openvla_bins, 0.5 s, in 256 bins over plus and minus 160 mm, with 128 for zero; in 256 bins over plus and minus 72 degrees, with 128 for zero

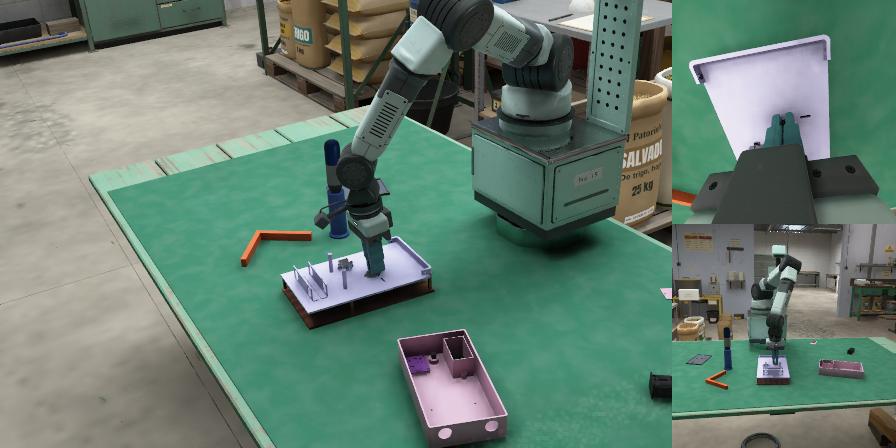R 80 82 1550, 18 86 48, 40 38 -83, 6. Camera 854, -8 -88 -46

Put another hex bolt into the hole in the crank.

128 130 129 128 128 128 0
